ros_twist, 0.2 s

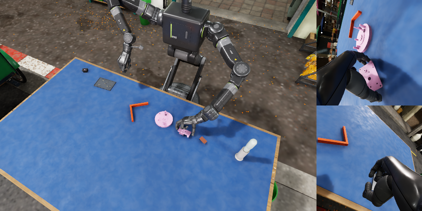R 409 -258 144, 0 0 -100, 100 -2 0, 5, tips 18 32 106, 18 62 108, 6 43 74, -10 40 66, -21 39 59. L 601 289 17, 45 0 -89, 0 100 0, 90, tips 15 6 124, 24 -100 125, 6 -99 125, -10 -41 66, -21 -39 59. Base. Camera 1173 404 1065, -52 -28 -81, -46 89 -1

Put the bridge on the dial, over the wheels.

right_twist: {linear: {x: 0.000, y: 0.000, z: 0.000}, angular: {x: 0.00, y: 0.00, z: 0.00}}
right_gripper: {position: 0.005}
right_thumb: {thumb_x: 0.000, thumb_y: 0.000, thumb_z: 0.000}
right_index: {index_x: 0.000, index_y: 0.000, index_z: 0.000}
right_middle: {middle_x: 0.000, middle_y: 0.000, middle_z: 0.000}
right_ring: {ring_x: 0.000, ring_y: 0.000, ring_z: 0.000}
right_little: {little_x: 0.000, little_y: 0.000, little_z: 0.000}
left_twist: {linear: {x: 0.000, y: 0.000, z: 0.000}, angular: {x: 0.00, y: 0.00, z: 0.00}}
left_gripper: {position: 0.083}
left_thumb: {thumb_x: 0.000, thumb_y: -0.025, thumb_z: 0.000}
left_index: {index_x: 0.000, index_y: 0.029, index_z: 0.000}
left_middle: {middle_x: 0.001, middle_y: 0.024, middle_z: 0.000}
left_ring: {ring_x: 0.000, ring_y: 0.000, ring_z: 0.000}
left_little: {little_x: 0.000, little_y: 0.000, little_z: 0.000}
cmd_vel: {linear: {x: 0.000, y: 0.000}, angular: {z: 0.00}}
